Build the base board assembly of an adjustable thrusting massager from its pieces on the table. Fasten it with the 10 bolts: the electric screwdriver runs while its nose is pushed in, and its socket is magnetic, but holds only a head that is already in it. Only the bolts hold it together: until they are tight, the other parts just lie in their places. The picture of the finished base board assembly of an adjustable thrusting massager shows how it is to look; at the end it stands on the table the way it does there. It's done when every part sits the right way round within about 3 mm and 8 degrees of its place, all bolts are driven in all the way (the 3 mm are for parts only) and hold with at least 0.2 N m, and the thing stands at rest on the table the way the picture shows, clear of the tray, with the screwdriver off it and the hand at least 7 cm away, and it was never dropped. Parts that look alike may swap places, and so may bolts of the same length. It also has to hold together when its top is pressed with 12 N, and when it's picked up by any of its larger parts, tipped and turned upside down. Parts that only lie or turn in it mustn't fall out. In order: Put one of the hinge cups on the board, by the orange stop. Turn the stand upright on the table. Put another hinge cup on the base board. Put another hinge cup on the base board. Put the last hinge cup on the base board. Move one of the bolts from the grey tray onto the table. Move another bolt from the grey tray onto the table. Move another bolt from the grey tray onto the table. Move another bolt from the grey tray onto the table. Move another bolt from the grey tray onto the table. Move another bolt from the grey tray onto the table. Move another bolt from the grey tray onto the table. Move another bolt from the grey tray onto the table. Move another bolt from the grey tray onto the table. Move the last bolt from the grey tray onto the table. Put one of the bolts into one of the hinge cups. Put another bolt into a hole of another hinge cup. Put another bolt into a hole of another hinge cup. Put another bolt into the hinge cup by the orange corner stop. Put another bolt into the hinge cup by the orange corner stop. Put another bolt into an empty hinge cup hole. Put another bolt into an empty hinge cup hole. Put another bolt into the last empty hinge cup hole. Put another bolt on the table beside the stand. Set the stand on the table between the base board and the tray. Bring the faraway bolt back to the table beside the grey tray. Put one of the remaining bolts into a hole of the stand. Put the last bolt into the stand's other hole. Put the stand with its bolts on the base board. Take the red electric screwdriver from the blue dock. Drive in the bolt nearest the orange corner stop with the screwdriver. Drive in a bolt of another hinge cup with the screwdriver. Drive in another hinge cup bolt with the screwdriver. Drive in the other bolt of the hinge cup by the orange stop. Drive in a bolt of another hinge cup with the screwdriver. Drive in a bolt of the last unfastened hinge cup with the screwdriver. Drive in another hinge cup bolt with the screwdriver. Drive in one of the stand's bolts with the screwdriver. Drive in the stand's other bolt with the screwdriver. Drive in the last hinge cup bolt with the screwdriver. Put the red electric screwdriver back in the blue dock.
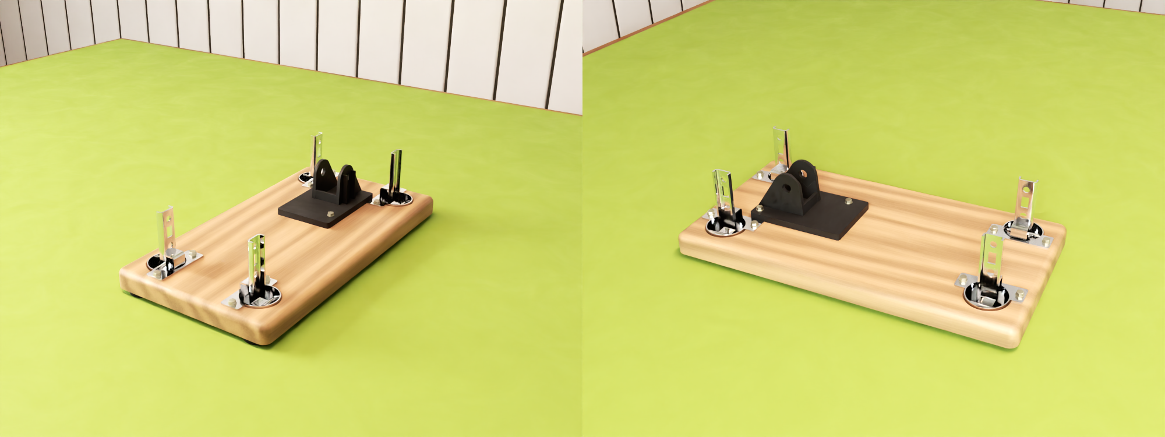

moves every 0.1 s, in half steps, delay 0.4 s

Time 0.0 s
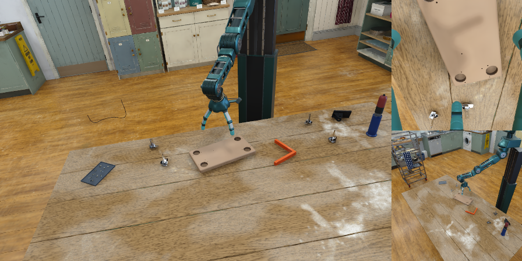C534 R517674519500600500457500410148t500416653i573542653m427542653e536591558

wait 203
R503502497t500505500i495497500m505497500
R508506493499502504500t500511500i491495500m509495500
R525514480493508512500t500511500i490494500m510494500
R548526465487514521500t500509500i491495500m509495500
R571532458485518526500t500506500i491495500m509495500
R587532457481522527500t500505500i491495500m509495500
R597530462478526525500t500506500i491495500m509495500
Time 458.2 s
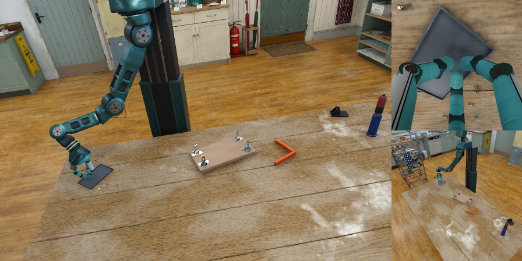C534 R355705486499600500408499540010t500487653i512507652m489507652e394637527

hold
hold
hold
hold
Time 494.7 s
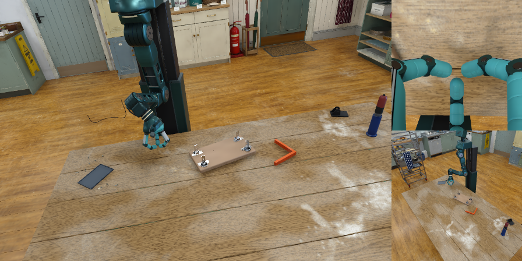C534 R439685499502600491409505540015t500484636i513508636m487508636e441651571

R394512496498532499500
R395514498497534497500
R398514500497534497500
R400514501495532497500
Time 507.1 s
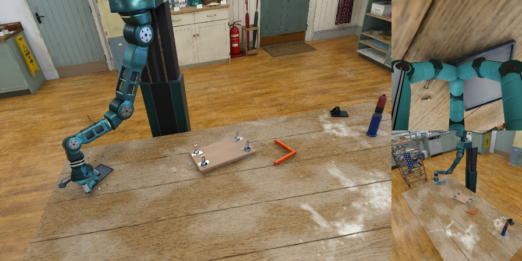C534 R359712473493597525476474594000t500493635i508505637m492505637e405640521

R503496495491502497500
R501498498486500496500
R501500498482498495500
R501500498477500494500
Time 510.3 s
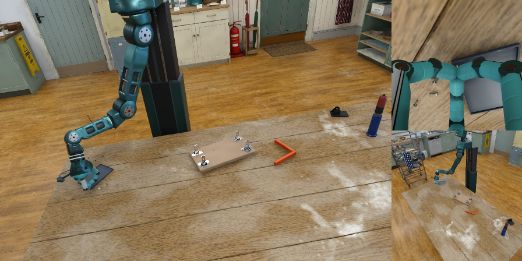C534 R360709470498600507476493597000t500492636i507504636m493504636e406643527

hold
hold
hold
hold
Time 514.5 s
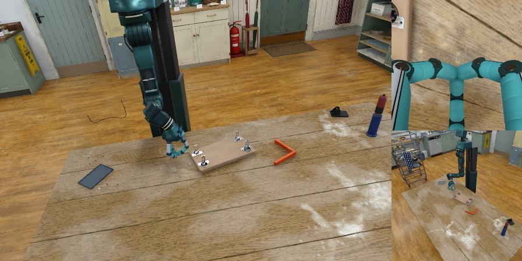C534 R465691489498599485401496486000t500492636i507504637m493504636e436652557

R566500511497474503500
R562502511497476503500
R553508509497478503500
R538512507498484501500
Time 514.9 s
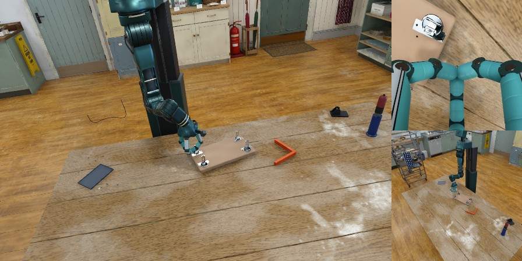C534 R482690492498598482407492464000t500492636i507504637m493504636e437652552

R523518506500490500500
R511528503
R504536501
R501540502
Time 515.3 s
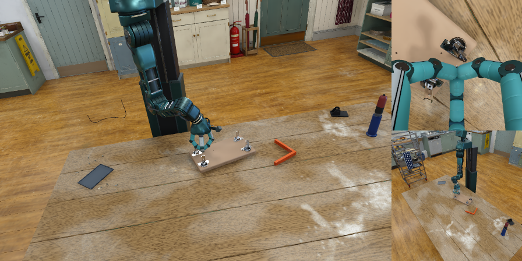C534 R495691494498598479415487448000t500492636i507504637m493504636e442652546

R499538502
R498528501
R498514499
hold
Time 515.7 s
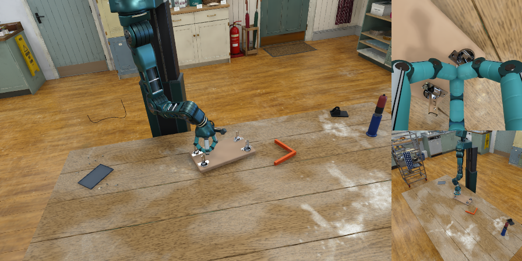C534 R498697495499598479418487444000t500492636i507504637m493504636e442652546

hold
R500500500
hold
hold
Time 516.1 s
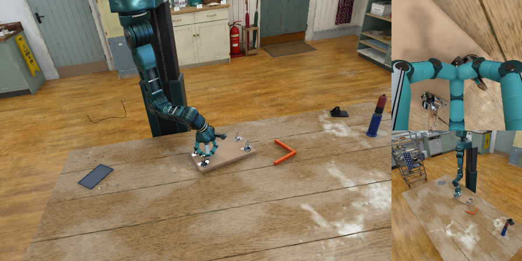C534 R498703495499598479418487445000t500492636i507504637m493504636e442652547

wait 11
Rm501500499
Rt500501499m502499499
R502504499
R502506499
R504506499
R503506497
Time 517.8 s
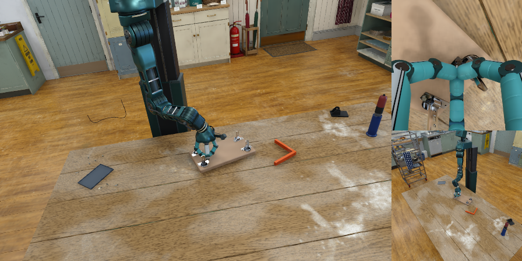C534 R498703495499598479418487445000t500492636i507504636m493504636e441652547

R499506498
R498504501
R498504501
R498502501
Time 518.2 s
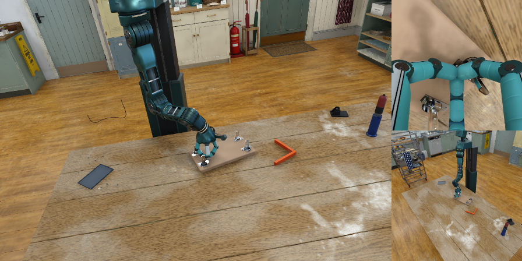C534 R499704495499598479418487445000t500492636i507504637m493504636e442652547

R498502501
hold
R500502500
R500502500
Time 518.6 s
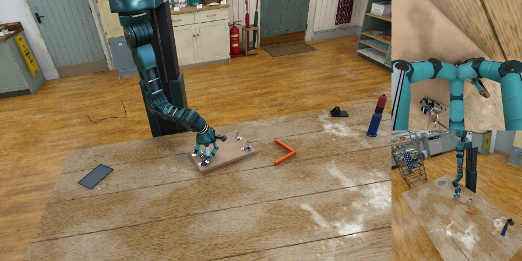C534 R499705495499598479418487445000t500492636i507504637m493504636e442652547

R500502500
R500502500
hold
hold
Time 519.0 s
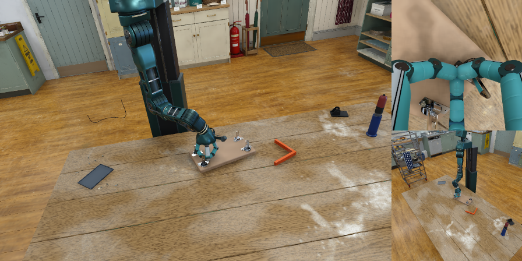C534 R498706495499598479418487445000t500492636i507504637m493504636e442652547

hold
hold
hold
hold
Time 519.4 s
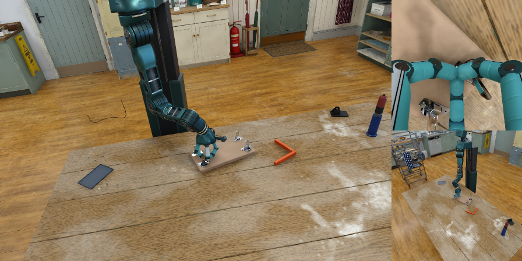C534 R498706495499598479418487445000t500492636i507504637m493504636e442652547

R500500500502500499500
R499500498510500499500
R499500496516500499500
R501500496519500501500i498499498
R501500496519500501500
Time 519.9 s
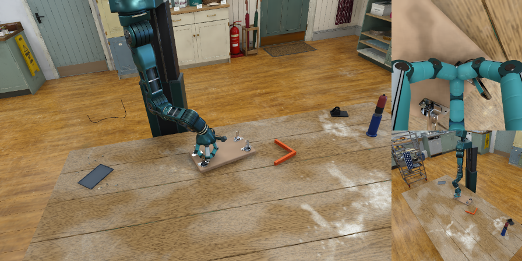C534 R498706495499598479418487445000t500492636i507504637m493504636e442652547

R499500496518500499500
R499500496515500500500
R499500498508500500500
hold
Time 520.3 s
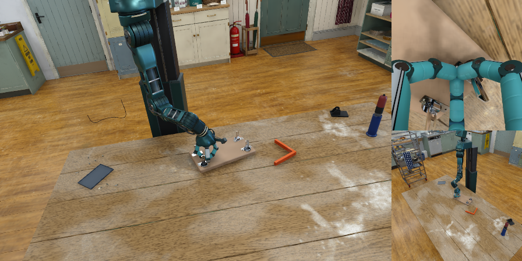C534 R498706495499599489418493444000t500492636i507504637m493504636e444652543

R500502500
hold
R500504500
R500504500
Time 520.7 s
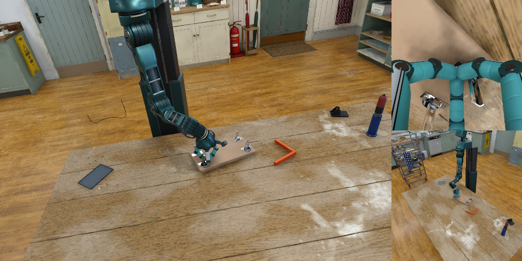C534 R498706494500600500418500443000t500492636i507504636m493504636e446651539

R500504500
R500504500i499499499m501499499
Rt500501500i499500500m501500500
Rt500499500i501500500m499500500
